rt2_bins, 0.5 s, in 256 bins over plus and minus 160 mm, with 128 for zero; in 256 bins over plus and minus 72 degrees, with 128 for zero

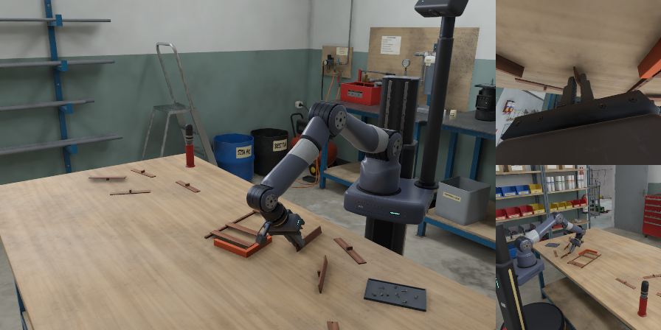R 521 -130 25, -55 29 -79, -11 -96 -27, 11. Base. Camera 1669 334 660, -83 -47 -30, -49 87 0

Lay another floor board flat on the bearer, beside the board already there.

0 127 128 145 128 128 128 230 128 128 128
